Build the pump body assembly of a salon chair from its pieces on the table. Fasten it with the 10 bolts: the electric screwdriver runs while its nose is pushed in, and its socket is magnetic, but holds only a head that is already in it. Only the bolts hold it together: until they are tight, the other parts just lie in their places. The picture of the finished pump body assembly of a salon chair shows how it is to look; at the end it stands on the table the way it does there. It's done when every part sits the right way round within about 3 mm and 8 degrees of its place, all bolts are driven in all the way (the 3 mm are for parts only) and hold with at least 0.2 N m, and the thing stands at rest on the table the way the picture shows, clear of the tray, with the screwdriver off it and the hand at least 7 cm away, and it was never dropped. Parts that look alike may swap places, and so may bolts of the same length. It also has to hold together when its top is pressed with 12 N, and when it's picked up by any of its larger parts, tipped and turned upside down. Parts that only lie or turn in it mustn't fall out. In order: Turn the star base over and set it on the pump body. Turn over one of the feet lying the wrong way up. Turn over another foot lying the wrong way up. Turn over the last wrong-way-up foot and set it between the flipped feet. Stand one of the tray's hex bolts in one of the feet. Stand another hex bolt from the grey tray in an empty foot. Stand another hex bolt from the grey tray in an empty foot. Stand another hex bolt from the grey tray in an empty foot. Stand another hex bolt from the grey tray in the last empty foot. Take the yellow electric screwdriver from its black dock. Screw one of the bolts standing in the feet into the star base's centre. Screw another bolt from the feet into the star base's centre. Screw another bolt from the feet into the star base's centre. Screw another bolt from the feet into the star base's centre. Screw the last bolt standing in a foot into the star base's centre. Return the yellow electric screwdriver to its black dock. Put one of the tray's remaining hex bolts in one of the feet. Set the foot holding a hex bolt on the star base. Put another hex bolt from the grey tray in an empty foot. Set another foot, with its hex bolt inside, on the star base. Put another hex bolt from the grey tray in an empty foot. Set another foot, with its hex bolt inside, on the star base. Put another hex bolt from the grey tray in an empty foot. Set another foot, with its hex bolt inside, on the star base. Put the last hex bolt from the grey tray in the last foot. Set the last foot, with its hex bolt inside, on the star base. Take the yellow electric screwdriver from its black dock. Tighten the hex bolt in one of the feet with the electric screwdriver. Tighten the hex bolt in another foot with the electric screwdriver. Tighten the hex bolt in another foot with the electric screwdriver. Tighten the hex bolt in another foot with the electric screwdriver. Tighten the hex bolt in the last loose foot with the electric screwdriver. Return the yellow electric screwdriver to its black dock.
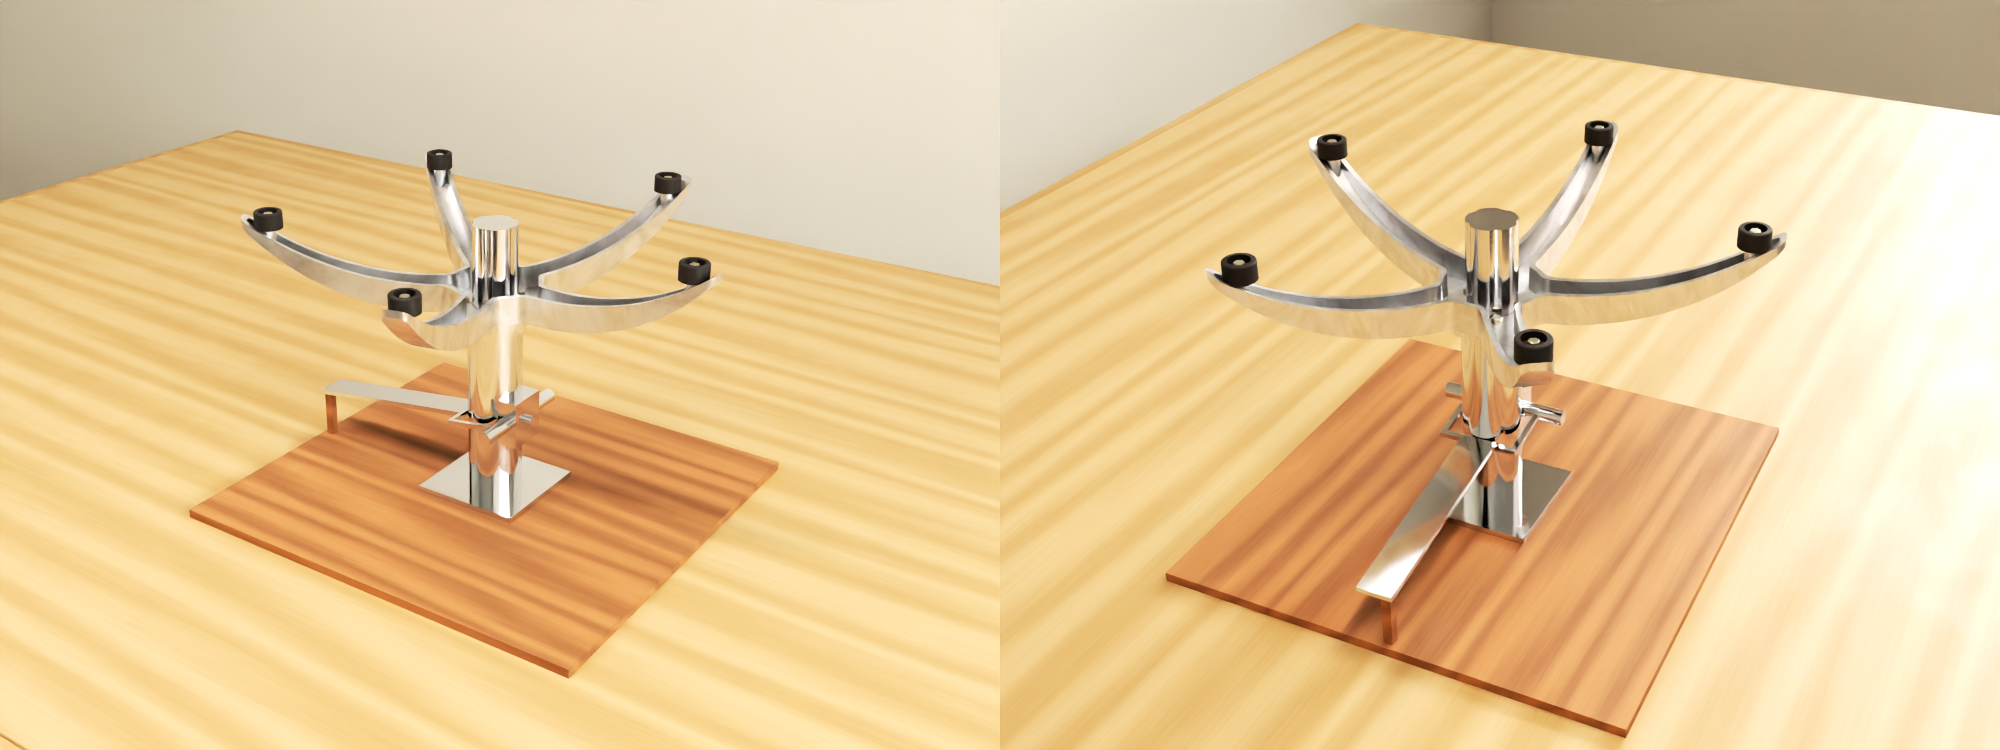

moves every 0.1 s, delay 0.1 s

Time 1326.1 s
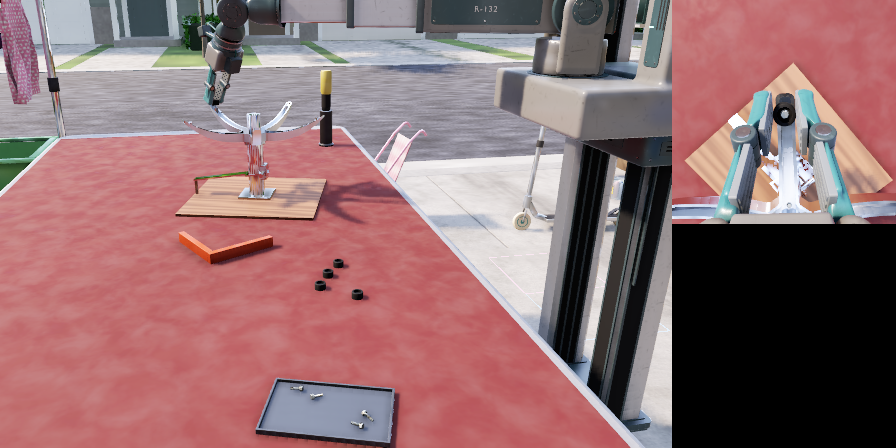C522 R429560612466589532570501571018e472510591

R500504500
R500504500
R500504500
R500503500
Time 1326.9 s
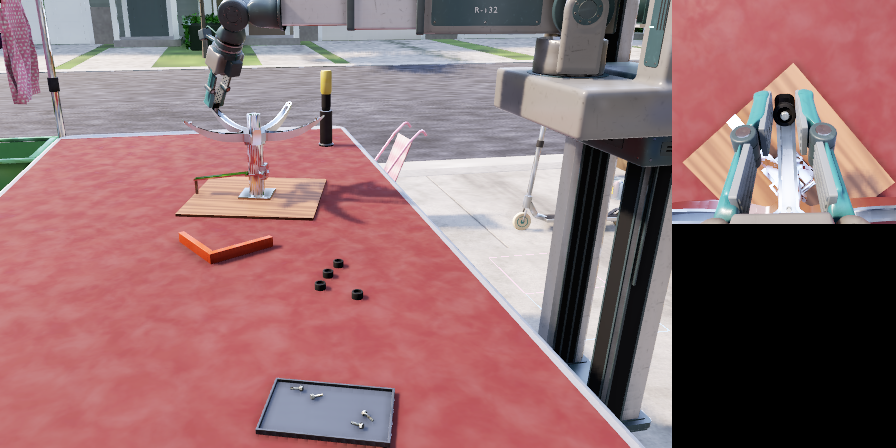C522 R429561612466589532570501571018e472512591

hold
hold
hold
hold
hold
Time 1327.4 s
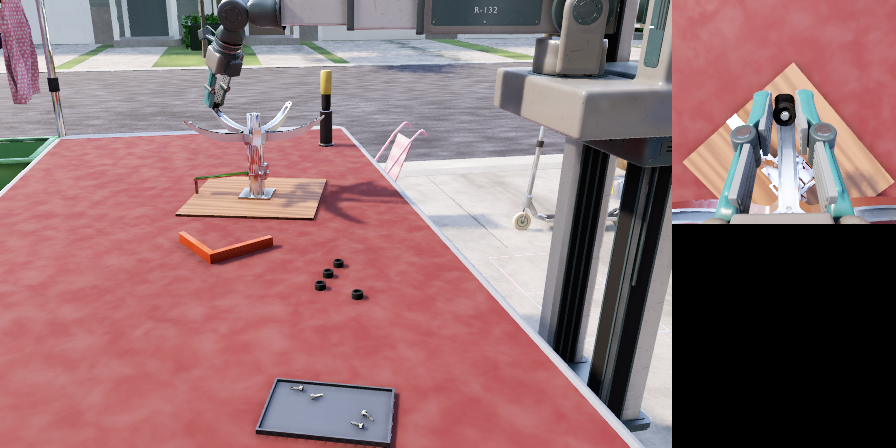C522 R429561612467589532570501571018e472512591

hold
hold
hold
hold
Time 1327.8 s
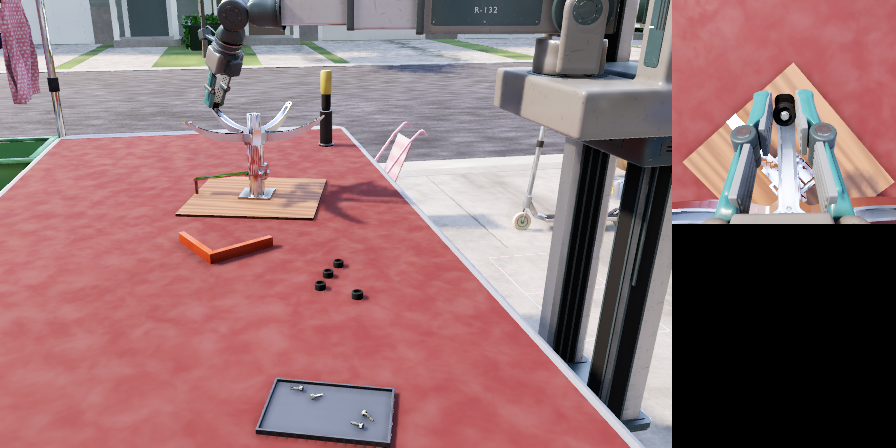C522 R429561612466589532570501571018e472512591

hold
hold
hold
hold
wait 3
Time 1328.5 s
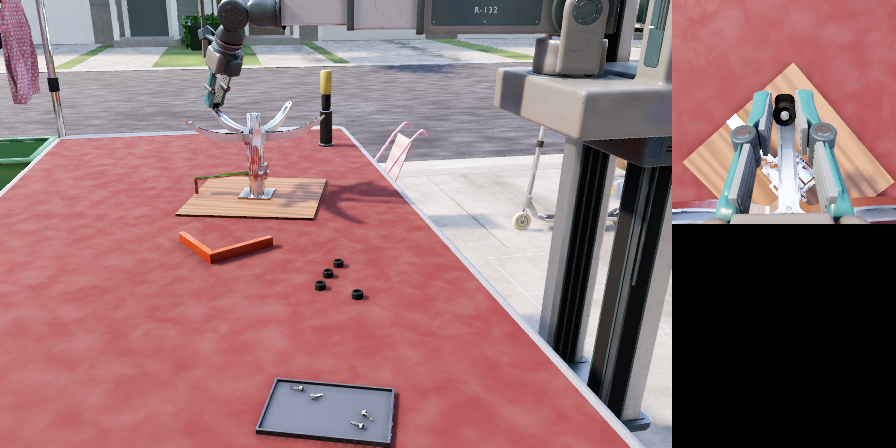C522 R429561612466589532570501571018e472512591

hold
hold
hold
hold
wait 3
